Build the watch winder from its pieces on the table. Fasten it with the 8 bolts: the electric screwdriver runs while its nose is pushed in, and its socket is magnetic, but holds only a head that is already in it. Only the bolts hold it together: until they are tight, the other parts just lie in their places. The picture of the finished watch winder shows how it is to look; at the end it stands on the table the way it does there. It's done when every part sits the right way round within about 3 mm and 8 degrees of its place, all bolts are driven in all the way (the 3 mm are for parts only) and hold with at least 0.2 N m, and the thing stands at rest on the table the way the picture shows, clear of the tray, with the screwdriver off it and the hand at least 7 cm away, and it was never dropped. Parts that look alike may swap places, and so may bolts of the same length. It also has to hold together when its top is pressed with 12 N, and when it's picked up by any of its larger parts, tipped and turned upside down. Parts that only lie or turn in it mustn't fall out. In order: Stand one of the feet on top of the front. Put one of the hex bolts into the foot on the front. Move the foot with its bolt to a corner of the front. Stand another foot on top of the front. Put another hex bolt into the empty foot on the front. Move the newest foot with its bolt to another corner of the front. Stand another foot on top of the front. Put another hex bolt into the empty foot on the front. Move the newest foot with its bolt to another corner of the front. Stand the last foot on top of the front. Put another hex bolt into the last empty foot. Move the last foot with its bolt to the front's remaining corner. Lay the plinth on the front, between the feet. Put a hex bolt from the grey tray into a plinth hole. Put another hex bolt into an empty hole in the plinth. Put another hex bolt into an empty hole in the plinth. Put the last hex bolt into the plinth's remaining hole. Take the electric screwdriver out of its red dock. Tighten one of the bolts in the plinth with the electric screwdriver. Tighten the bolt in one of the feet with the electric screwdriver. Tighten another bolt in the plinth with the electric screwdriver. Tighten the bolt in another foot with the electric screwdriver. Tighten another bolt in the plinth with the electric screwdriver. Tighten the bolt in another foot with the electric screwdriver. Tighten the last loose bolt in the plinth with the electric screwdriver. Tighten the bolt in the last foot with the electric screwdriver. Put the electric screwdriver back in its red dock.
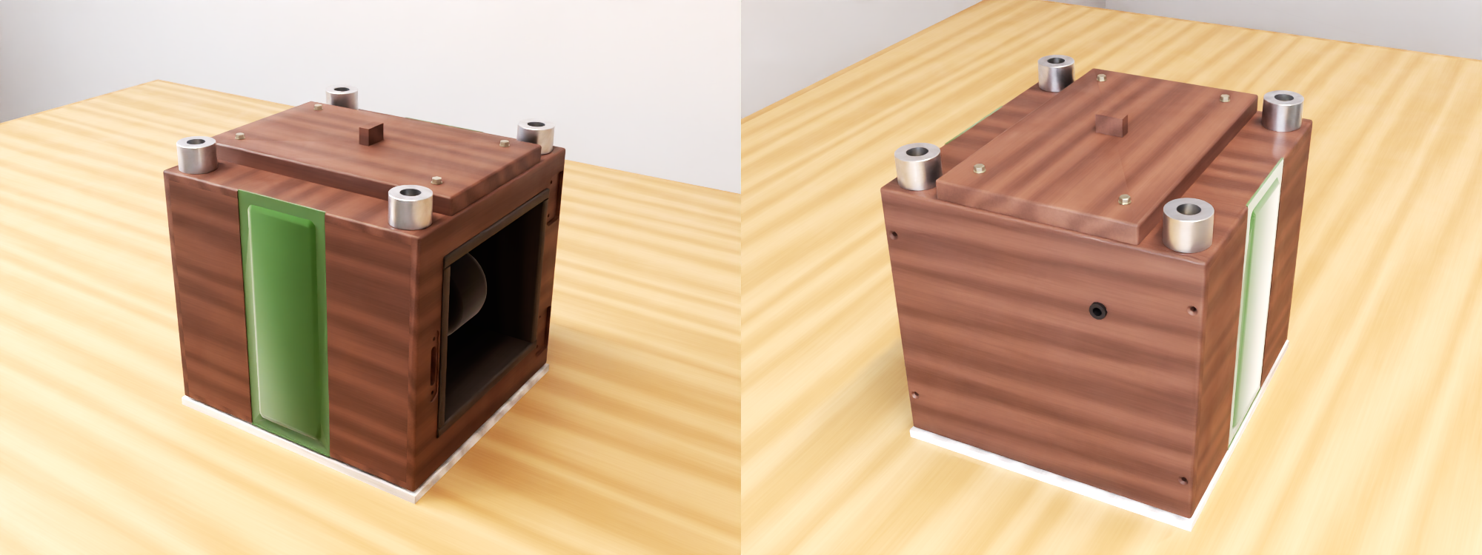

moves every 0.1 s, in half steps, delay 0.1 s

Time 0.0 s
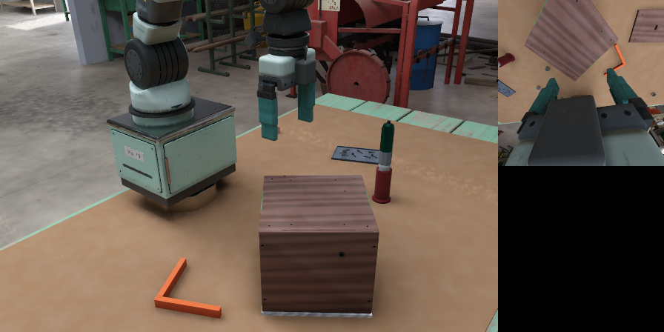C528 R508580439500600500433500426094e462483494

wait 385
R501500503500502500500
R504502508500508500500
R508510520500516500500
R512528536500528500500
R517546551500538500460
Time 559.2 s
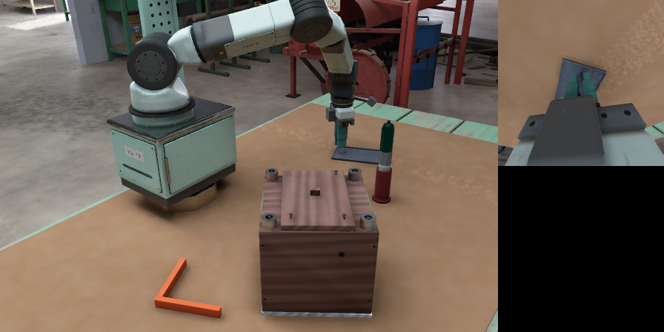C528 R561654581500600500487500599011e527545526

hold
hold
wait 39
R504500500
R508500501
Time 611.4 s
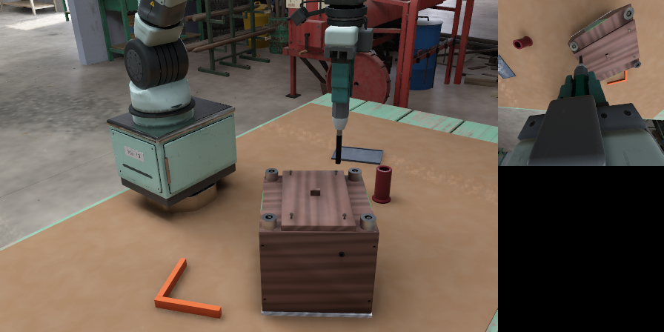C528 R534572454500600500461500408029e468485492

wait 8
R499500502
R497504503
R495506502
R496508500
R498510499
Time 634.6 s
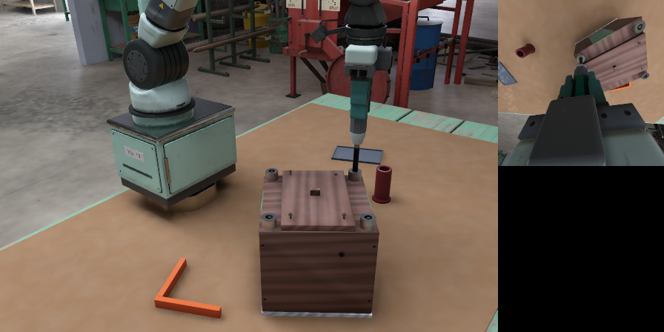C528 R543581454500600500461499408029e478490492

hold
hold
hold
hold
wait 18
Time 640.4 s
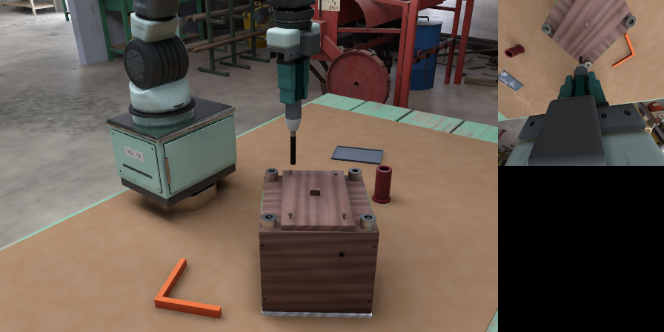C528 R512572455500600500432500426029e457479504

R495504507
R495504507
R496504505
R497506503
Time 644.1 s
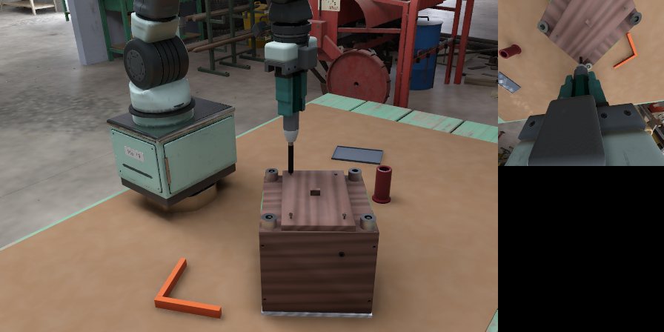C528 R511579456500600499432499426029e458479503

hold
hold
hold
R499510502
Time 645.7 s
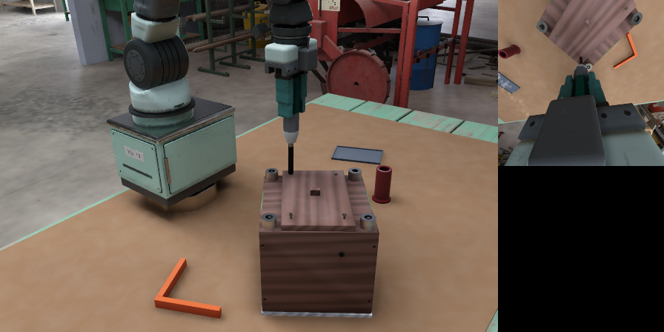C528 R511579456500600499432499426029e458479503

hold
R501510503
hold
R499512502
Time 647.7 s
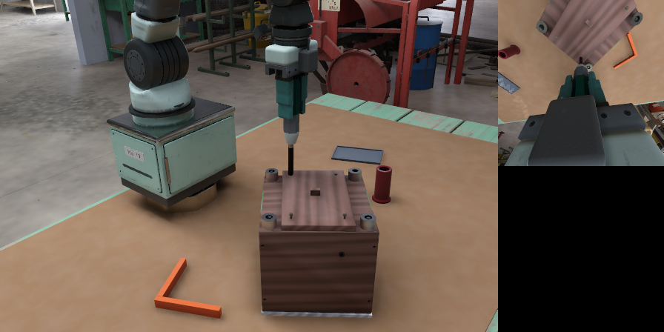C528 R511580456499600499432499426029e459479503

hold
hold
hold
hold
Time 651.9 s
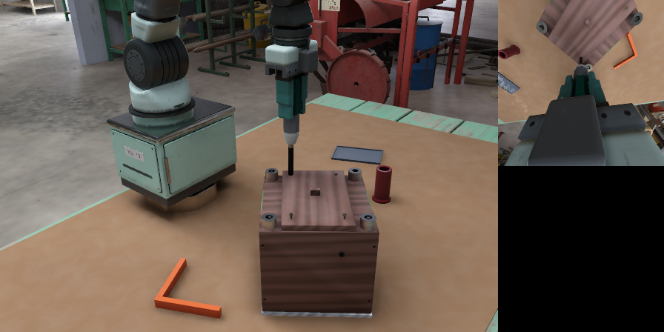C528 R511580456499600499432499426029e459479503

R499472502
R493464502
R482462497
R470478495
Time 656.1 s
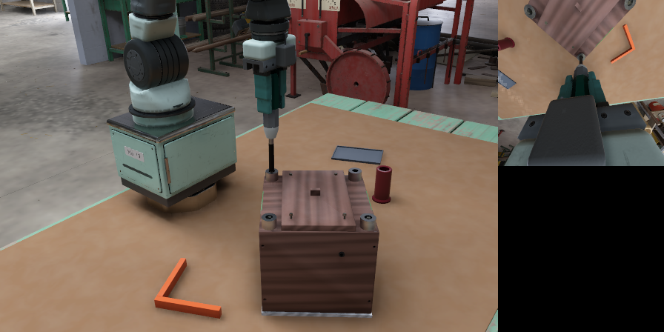C528 R502577458500600500432500426029e452477508

R497502501
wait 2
R500500500
R503500499
hold
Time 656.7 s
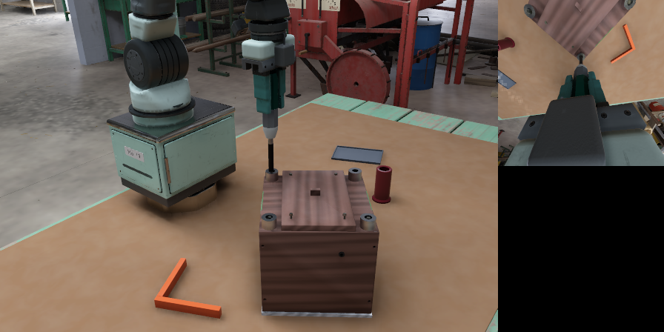C528 R501577458500600500432500427029e452477508

R503502499
hold
hold
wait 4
R501500498
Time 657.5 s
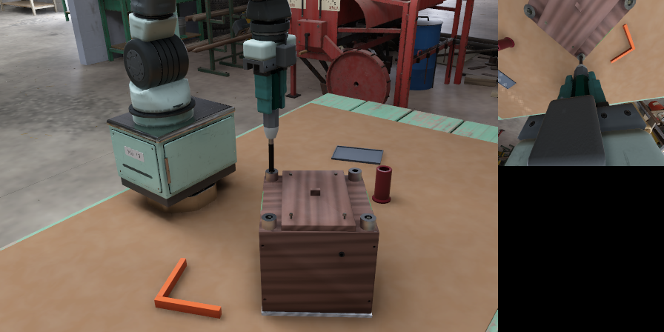C528 R502578458500600500432500426029e452477508

hold
hold
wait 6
R501494498
R500486500501502498500
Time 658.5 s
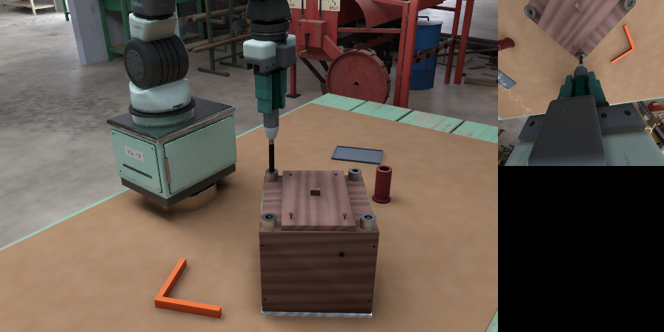C528 R502577458500600500432500426029e452477507

R500472500
R498462499
R505468493
R514484486
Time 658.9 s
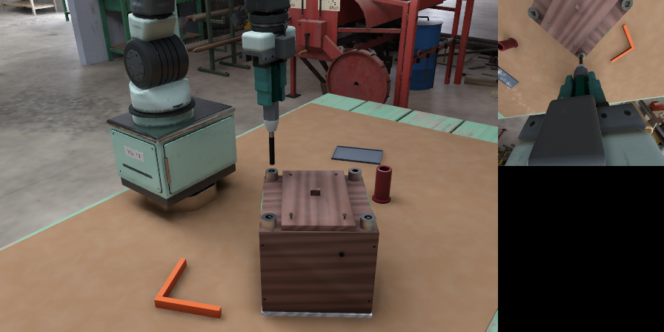C528 R502573458501600500432501427029e450476509

R516494487
R512498492
R506498496
hold
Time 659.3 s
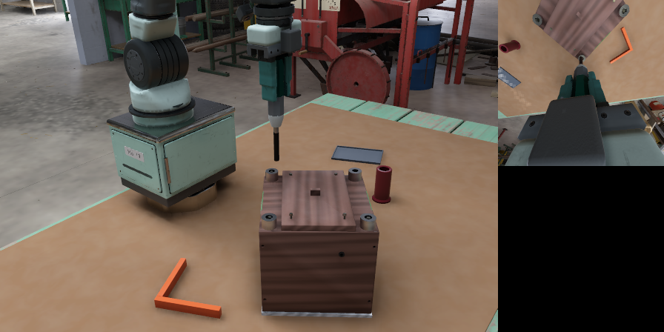C528 R504571456500600500432501427029e452477508

hold
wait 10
R497500503
R493500506
R493500508
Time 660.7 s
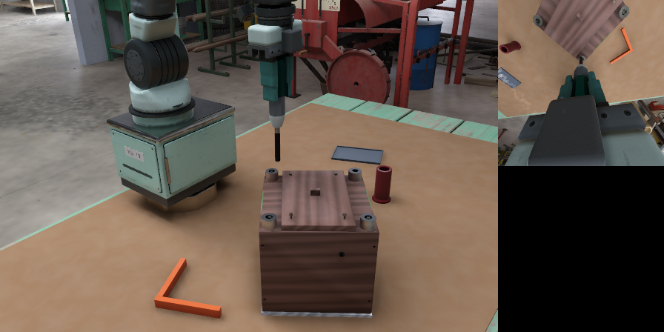C528 R504571456501600500432501427029e452477508

R493502508
R493502508
R493502506
R493502506
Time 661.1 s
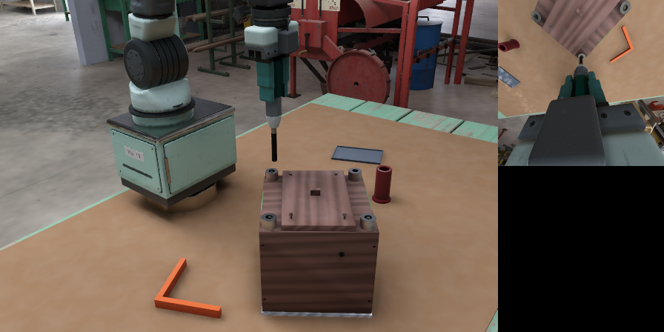C528 R503571457501600500432501427029e451477509

R494504504
R497506503
R499508502
R500508500
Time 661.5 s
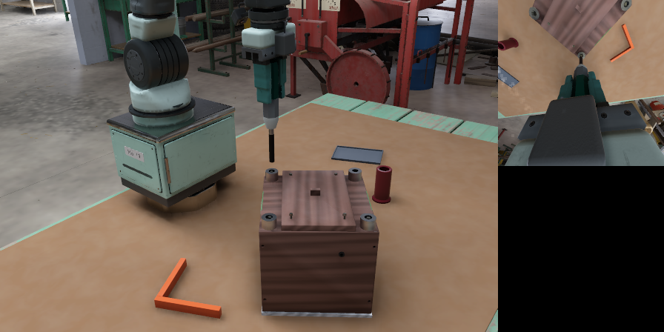C528 R502573458501600500432501427029e450476509

R500510500
R498510499
R498508499
R500508500
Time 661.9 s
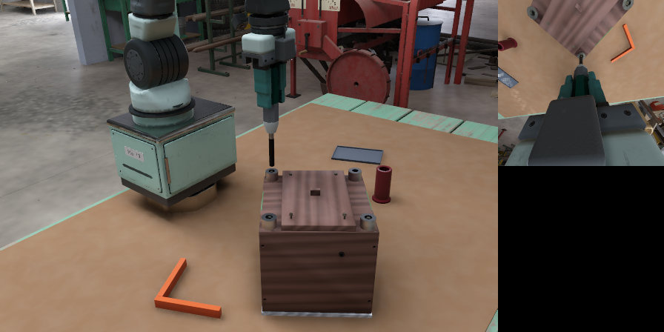C528 R502575458501600500432501427029e451477509

R500508500
R500510500
R500510500
R500508500
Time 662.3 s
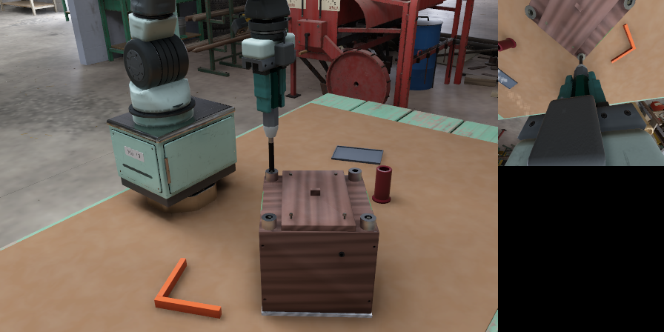C528 R502577458501600500432501427029e452477508

R500498500
hold
hold
hold
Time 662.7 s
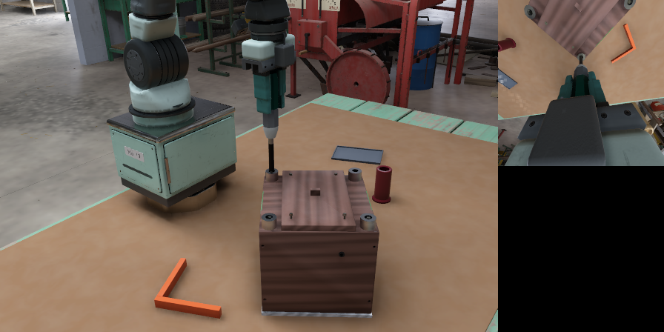C528 R502577458501600500432501427029e452477508

hold
hold
hold
hold
R501500498
hold
hold
R500502500
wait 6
R498500499
hold
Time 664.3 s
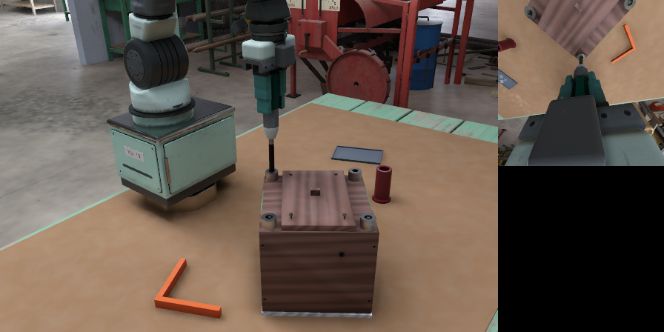C528 R502577458501600500432501427029e452477507

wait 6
R500504500
R500506500
R500506500
R500506500
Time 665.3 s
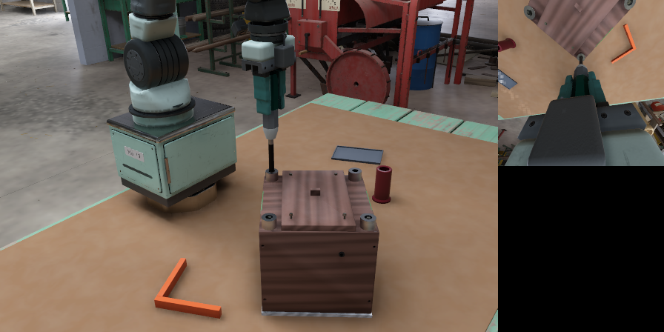C528 R501578458501600500432501427029e452477507

R500508500
hold
R500504500
R499506502
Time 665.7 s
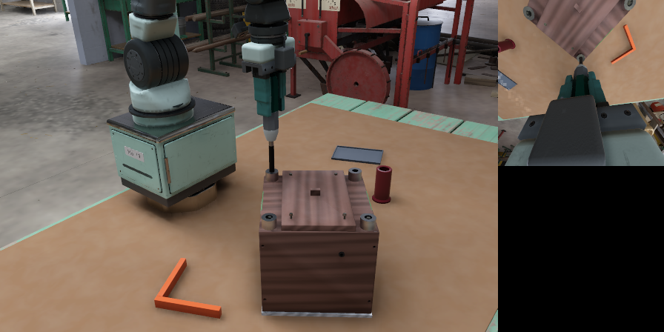C528 R502578458501600500432500427029e452477507

R499508502
hold
hold
R499508502
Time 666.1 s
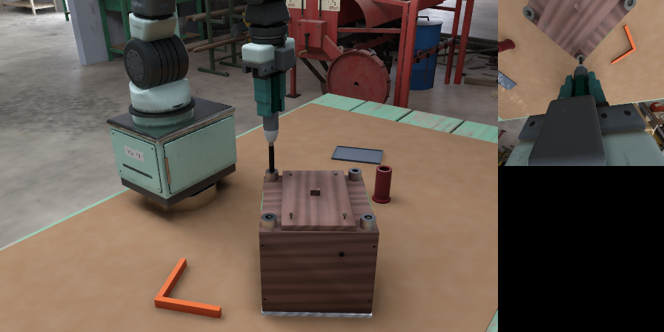C528 R502579458501600500432500427029e452477507

hold
R500508500
hold
R499508502
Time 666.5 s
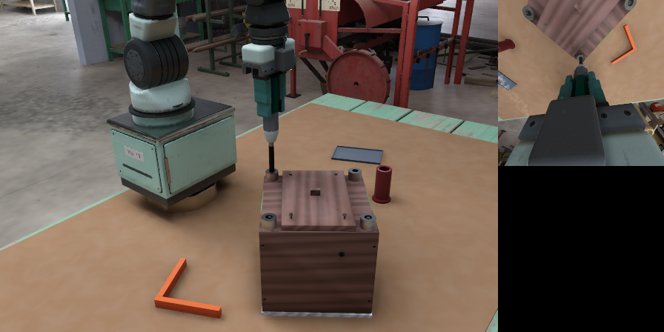C528 R502579458501600500432500427029e453477507

R499508502
hold
hold
hold
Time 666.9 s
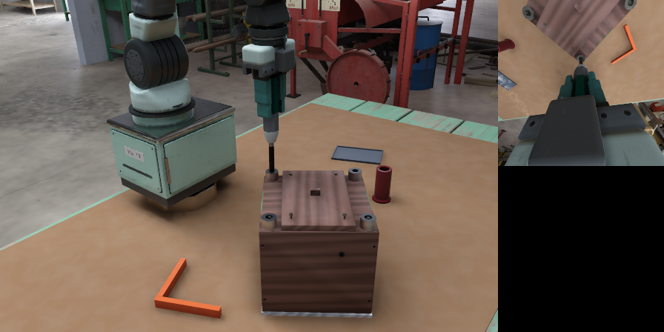C528 R502579458501600500432500427029e453477507

hold
hold
R499508502
R499510502
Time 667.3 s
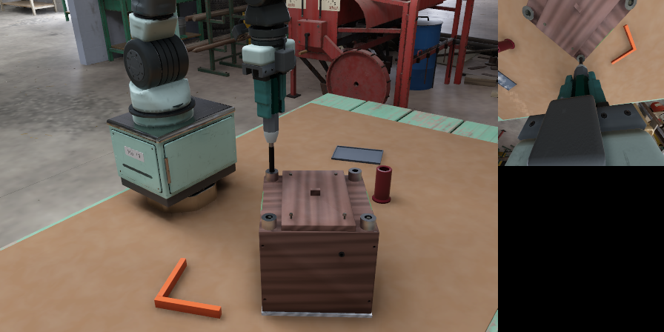C528 R502579458501600500432500427029e453477507

R499510502
R499510502
R499510502
hold
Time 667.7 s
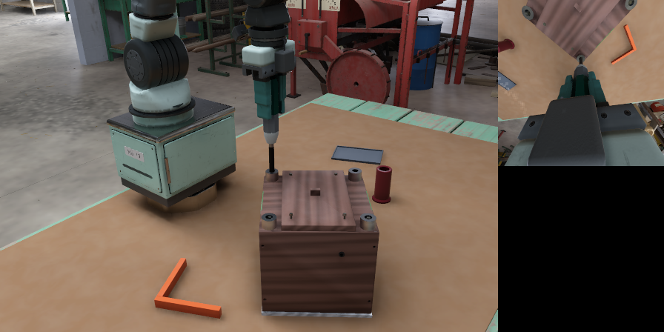C528 R502580458501600500432500427029e453477507

R499512502
hold
hold
hold
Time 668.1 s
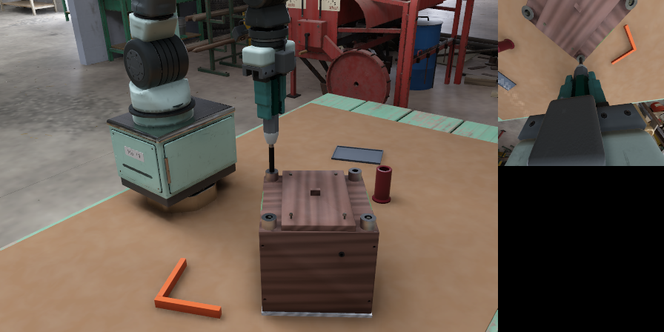C528 R502580458501600500432500427029e453477506

hold
hold
hold
R499512502
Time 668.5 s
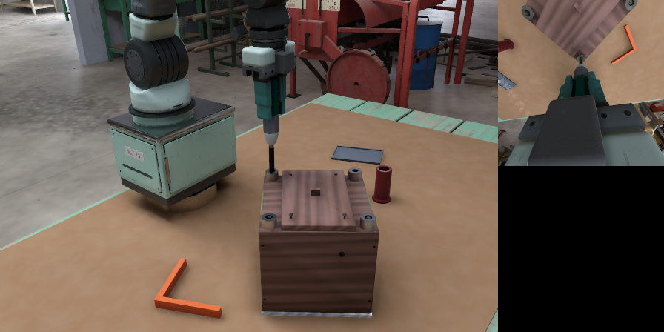C528 R502580458501600500432500427029e453477506

hold
hold
hold
hold
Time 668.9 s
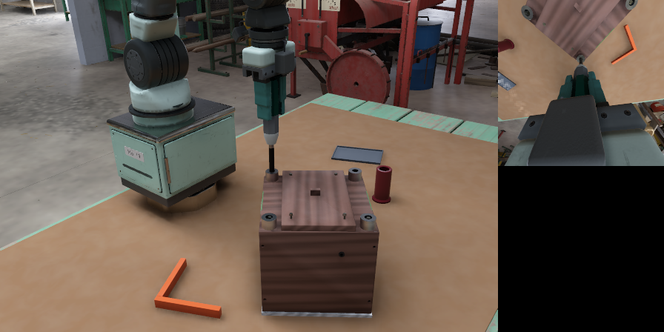C528 R502580458501600500432500427029e453477506

hold
hold
hold
R499512502
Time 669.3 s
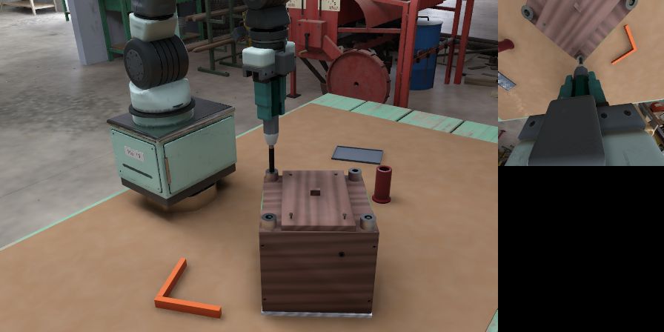C528 R502581458501600500432500427029e453477506

hold
hold
R499510502
hold
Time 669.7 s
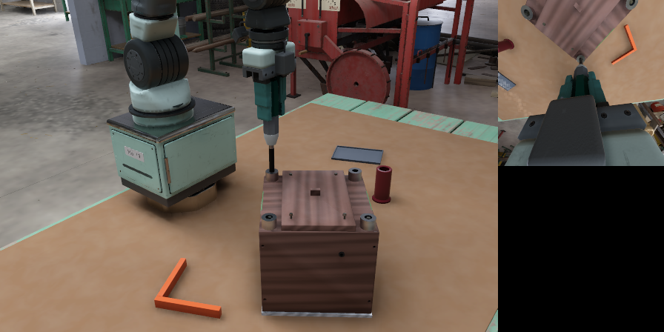C528 R502581458501600500432500427029e453477506

hold
hold
hold
hold
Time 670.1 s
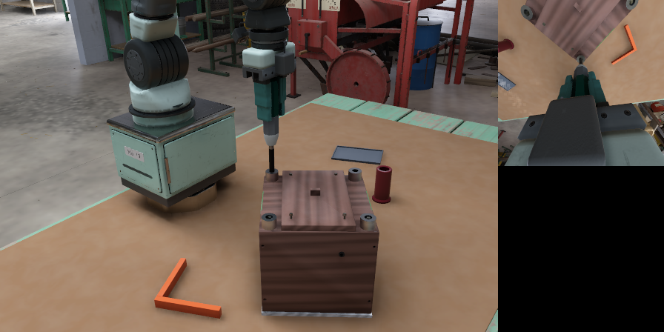C528 R502581458501600500432500427029e453477506

hold
hold
R500510500
hold
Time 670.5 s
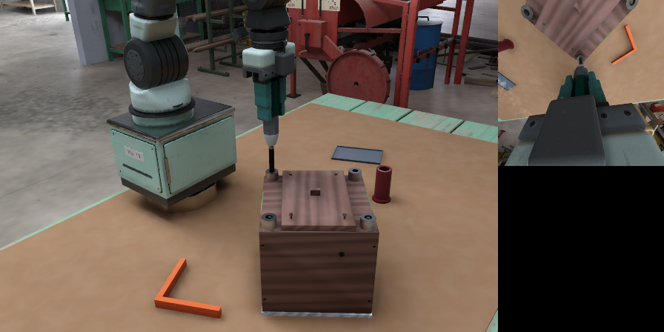C528 R502581458501600500432500427029e453477506

R499512502
hold
hold
hold
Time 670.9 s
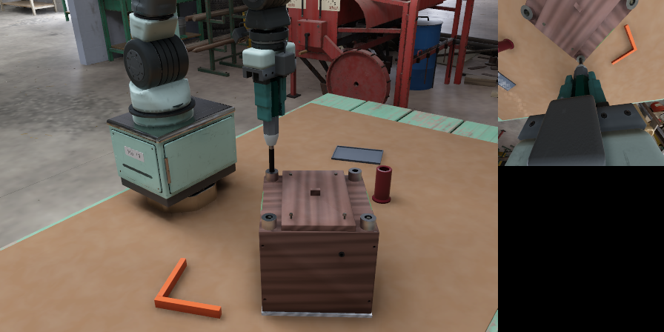C528 R502581458501600500432500427029e453477506

hold
hold
hold
hold
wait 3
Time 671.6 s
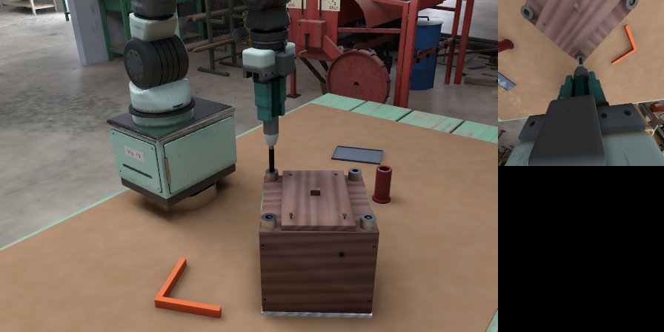C528 R502581458501600500432500427029e453477506

hold
hold
hold
hold
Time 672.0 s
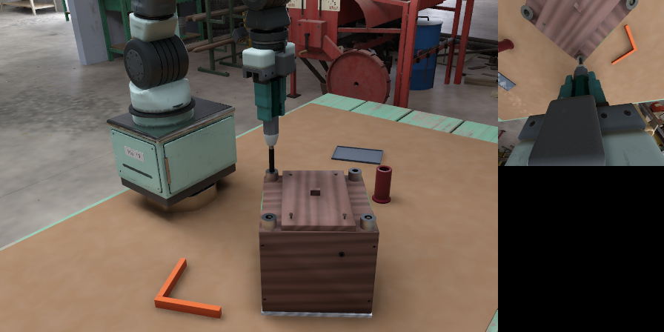C528 R502581458501600500432500427029e453477506

hold
hold
hold
hold
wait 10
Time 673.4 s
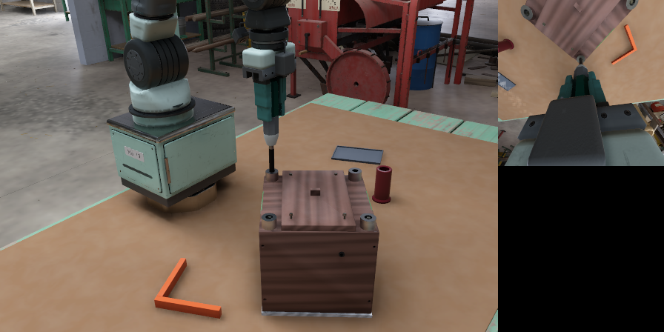C528 R502581458501600500432500427029e453477506

hold
hold
hold
hold
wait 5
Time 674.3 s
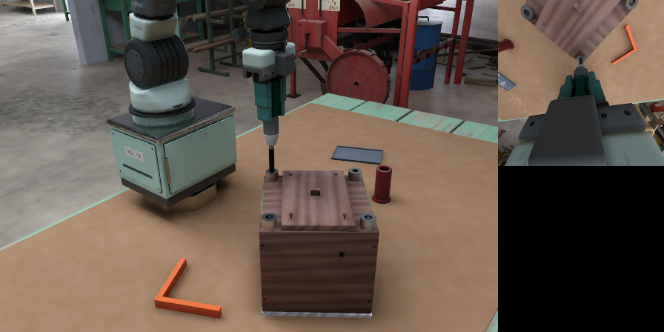C528 R502581458501600500432500427029e453477506

hold
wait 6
R499508502
R499486502
R498460499499500502500
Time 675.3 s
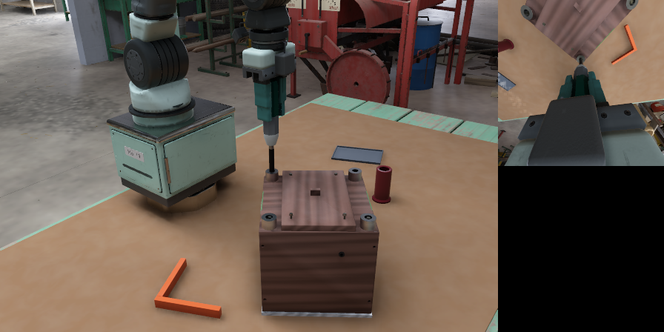C528 R502581458501600500432500427029e453477506

R502456484499504502500
R504464461500508500500
R508474433502514501500
R510480410500520500500
